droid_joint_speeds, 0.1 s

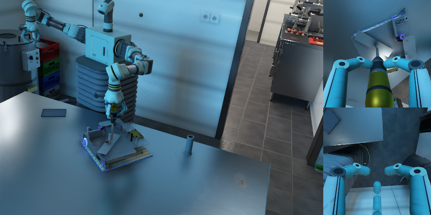R joints 120 70 -89 117 -124 145 -77, 356 -369 348, 0 0 -100, -34 -94 0, 36, tips 0 -26 133, 23 13 133, -22 13 133. L joints 102 58 -95 55 -129 120 -144, 536 554 238, 1 1 -100, -18 -98 -1, 28, tips 0 24 132, 17 -8 132, -20 -11 133. Torso joints 333. Base. Camera 1564 1497 1025, -75 -48 -46, -58 80 11

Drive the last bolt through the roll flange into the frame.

[0.00, 0.00, 0.00, 0.00, 0.00, 0.00, 0.00, 0.75, 0.000, 0.000, 0.000, 0.000, 0.000, 0.000, 0.000, 0.000, 0.000, -0.05, -0.05, 0.01, -0.08, 0.02, -0.05, 0.00, 0.91, 0.000, 0.000, 0.000, 0.000, 0.000, 0.000, 0.000, 0.000, 0.000, 0.000, 0.000, 0.000, 0.00]
